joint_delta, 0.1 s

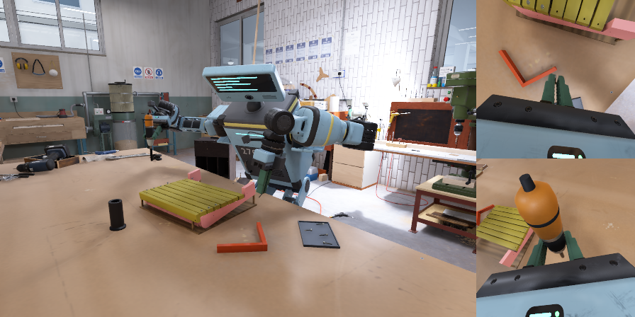R joints 96 85 -39 131 -98 57 25, 513 -322 987, 75 34 -57, 42 -91 1, 35. L joints 132 56 -85 92 -81 89 -53, 579 311 887, 12 -19 -98, -99 1 -12, 6. Torso joints 268. Base. Camera 1240 719 1153, -78 -59 -22, -60 80 0

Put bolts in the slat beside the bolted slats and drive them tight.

R495501502500499496500465 L519424478496453545531494 T502
